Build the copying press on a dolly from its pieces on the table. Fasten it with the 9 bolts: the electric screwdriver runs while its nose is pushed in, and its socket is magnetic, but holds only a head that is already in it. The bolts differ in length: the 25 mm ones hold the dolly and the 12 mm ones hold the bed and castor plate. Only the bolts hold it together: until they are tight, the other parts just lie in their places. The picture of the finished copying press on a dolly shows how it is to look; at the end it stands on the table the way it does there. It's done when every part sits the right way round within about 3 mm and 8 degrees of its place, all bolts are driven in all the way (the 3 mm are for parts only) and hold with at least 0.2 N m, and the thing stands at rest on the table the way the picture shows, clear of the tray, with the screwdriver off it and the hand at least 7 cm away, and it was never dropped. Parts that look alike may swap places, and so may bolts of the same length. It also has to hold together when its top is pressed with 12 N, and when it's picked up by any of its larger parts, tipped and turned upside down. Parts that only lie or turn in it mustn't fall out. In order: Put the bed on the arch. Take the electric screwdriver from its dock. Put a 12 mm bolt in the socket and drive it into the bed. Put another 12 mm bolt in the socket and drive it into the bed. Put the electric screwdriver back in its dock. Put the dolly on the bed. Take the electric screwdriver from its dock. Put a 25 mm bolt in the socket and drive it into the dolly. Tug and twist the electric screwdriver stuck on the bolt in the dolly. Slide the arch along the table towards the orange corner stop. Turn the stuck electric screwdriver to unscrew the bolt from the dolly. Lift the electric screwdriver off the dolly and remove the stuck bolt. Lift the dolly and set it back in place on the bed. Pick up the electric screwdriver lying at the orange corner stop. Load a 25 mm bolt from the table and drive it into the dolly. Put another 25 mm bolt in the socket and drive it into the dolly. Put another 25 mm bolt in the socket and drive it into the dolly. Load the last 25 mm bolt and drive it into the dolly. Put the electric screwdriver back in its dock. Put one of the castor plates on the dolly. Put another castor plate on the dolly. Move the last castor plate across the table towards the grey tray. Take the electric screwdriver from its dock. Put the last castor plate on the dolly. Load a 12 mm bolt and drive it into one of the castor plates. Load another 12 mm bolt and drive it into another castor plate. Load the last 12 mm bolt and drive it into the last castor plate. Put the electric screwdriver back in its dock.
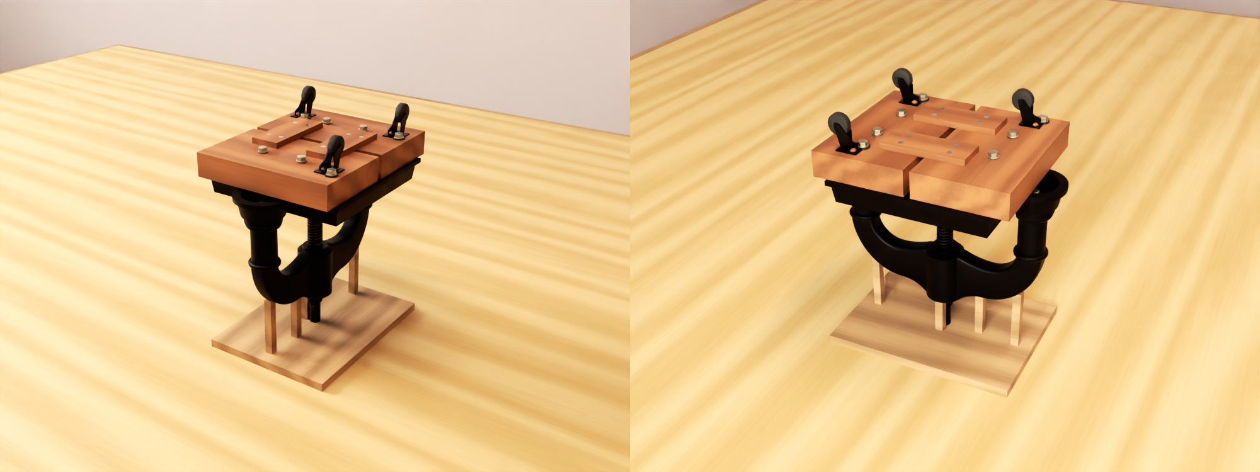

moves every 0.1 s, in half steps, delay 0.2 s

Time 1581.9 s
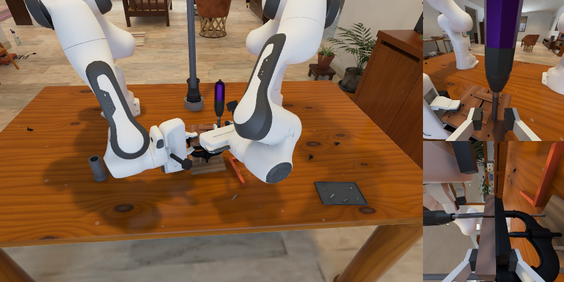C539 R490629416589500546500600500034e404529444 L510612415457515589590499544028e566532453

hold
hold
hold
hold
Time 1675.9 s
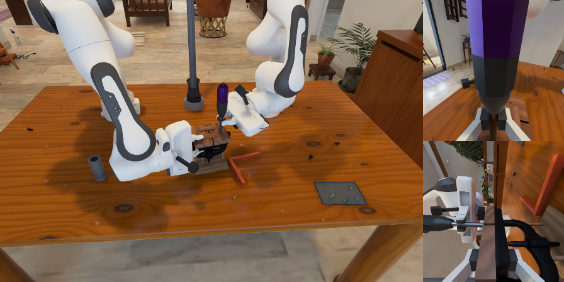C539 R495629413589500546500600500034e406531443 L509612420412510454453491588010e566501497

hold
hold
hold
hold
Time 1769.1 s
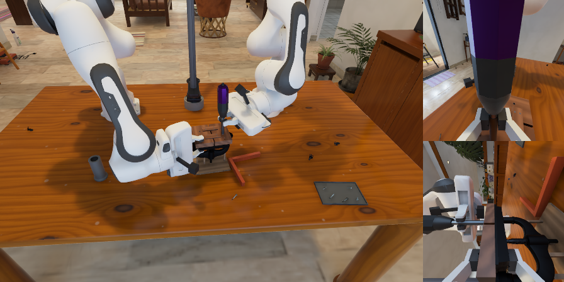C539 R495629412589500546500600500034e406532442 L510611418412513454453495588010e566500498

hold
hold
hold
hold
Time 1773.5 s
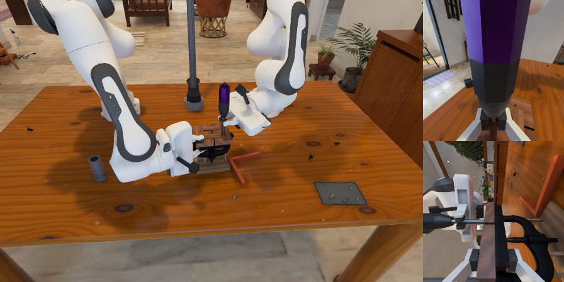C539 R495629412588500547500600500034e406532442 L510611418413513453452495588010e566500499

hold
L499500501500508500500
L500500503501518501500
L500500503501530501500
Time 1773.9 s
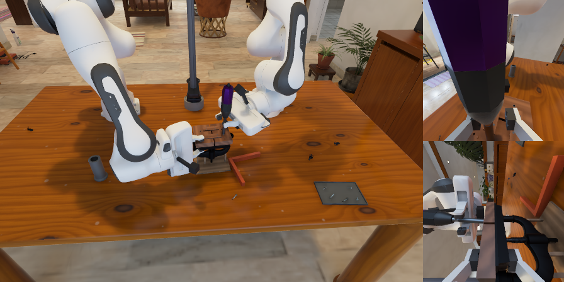C539 R495629412589500546500600500033e406532442 L509611419412513454454496588030e566500498

L499498501501542501500
L499500501503550503500
L500500503501554504500
L499500504501554504500
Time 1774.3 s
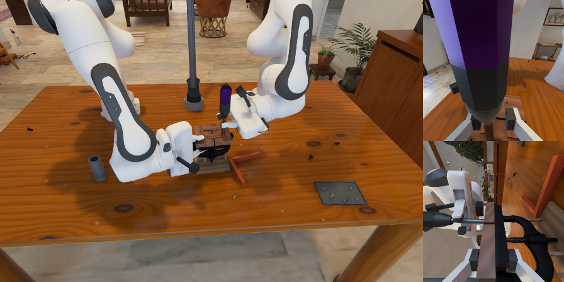C539 R495629412589500546500600500033e406532442 L509611419403512478477494597030e569502493

L499500504501554504500
L501500504501554504500
L503500503501554501500e521538442
L500500503501554501500
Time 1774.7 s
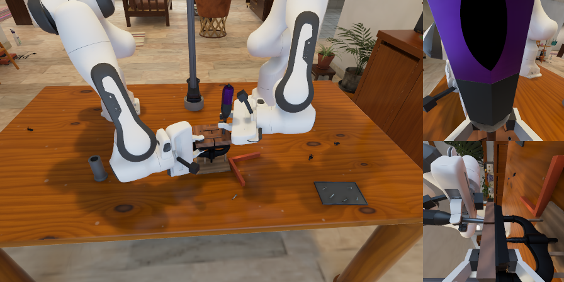C539 R495629412589500546500600500033e406532442 L508611420402509518517493598030e574508480

L500498503501554504500
L501498504501554504500
L503498503503554503500
L500500503503554503500
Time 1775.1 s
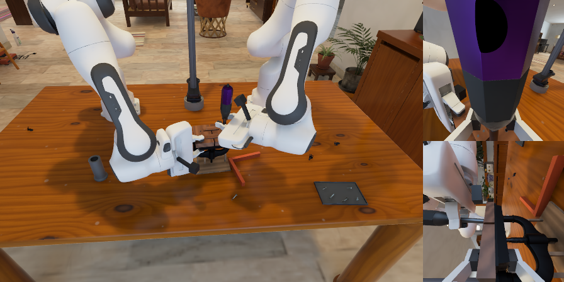C539 R495629412589500546500600500033e406532442 L509611421417508555554492584030e577516468

L500500503503554503500
L501500501503546503500
L500500503501536501500
L499500501501524501500
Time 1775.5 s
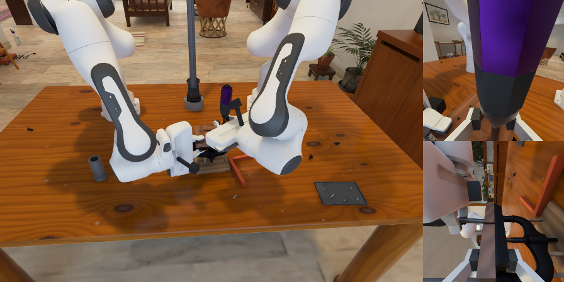C539 R495629412589500546500600500033e406532442 L510611421447505585584492553030e574529455

hold
L500500500501502501470
hold
hold
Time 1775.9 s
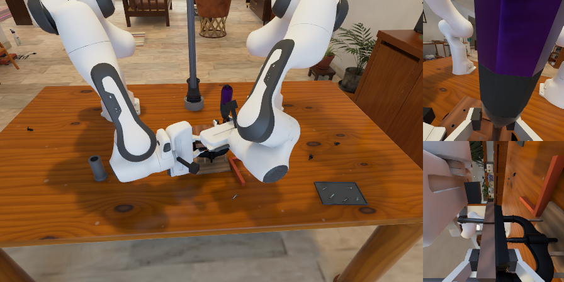C539 R495629412589500546500600500033e406532442 L510611422457505590590492544030e573533452

hold
hold
hold
L496498496497496500500
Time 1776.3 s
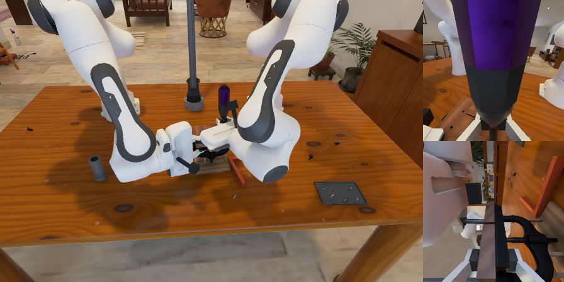C539 R495629412589500546500600500034e406532442 L510611422457504590590492544011e573533452

L497500494497488500500
L497500494499478499500
L497500494499472499500
L499500493499466499500
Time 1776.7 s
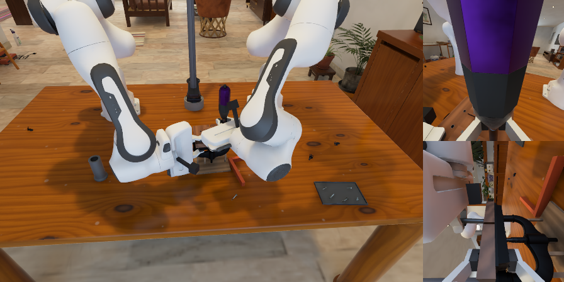C539 R495629412589500546500600501034e406532442 L510611422452504587587493549010e574531453

L499500493499462499500
L499500493499462499500
L500498494500464497500
L501498493499464499500
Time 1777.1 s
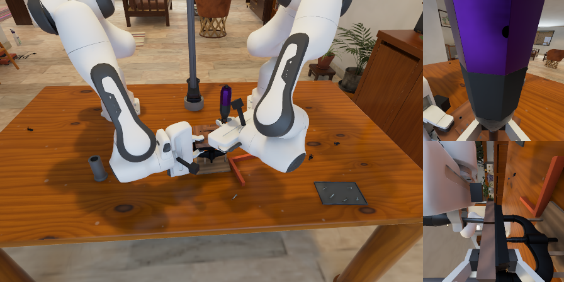C539 R495629412589500546500600500034e406532442 L509611422431504573572493569010e576525458

L501498493499464499500
L501498493499464499500
L506498494499464499500
L504498496500464497500
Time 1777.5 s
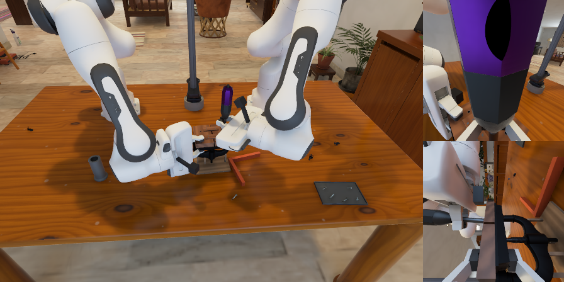C539 R495629412589500546500600500034e406532442 L508611421413503549549493587011e578517467

L504500496500462497500
L504500496500462497500
L504500496503464497500
L504500496503464497500
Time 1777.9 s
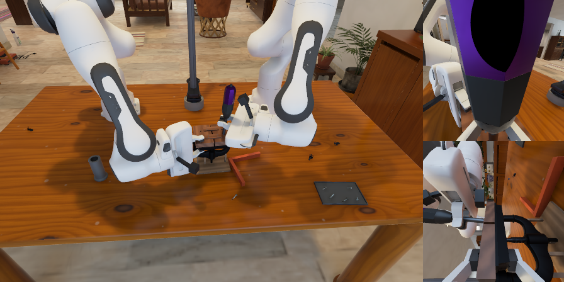C539 R495629412589500546500600500034e406532442 L508611420404503527527494596010e577513472

L504500499501464499500
L506500500501462499500
L506500500503464497500
L506500500503464497500
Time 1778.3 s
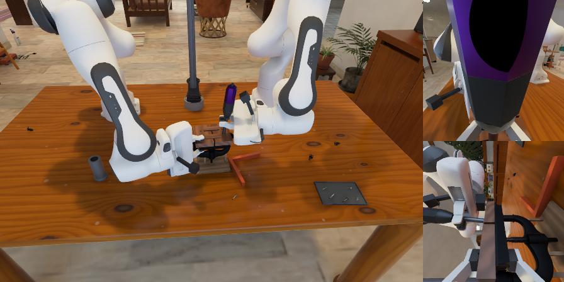C539 R495629412589500546499600500034e406531442 L509611419400503498498494600011e575507481

L506500500504464499500
L506500500504464499500
L504500501504464499500
L506500503504468499500
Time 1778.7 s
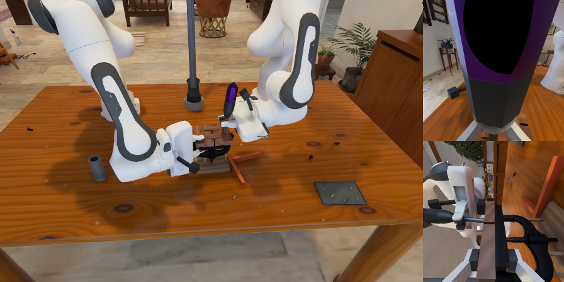C539 R496629412589501546499600500034e406531442 L509611418404503472472494596010e572504488

L504500504503476500500
L504502504503484500500
hold
hold
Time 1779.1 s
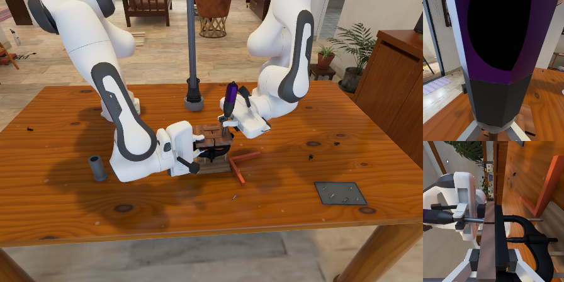C539 R496629412589500546499600500034e406531442 L510611417411503455454494589011e569502492

hold
hold
hold
hold
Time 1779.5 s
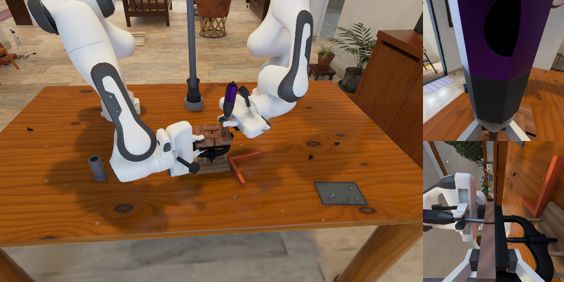C539 R495629412589500546499600500034e406532442 L510611417412503453453493588011e569502493

hold
hold
hold
hold
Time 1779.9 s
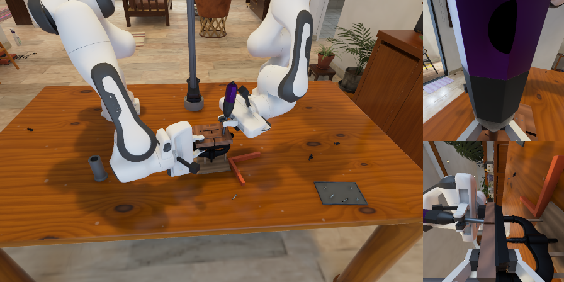C539 R496629412589500547500600500033e406532442 L510611418412503453453494588011e569502493

hold
hold
hold
hold
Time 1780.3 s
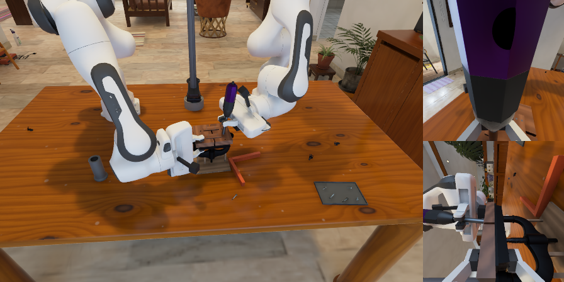C539 R495629412589500547500600500034e406532442 L510611418412503453453493588011e569502493

hold
hold
hold
hold
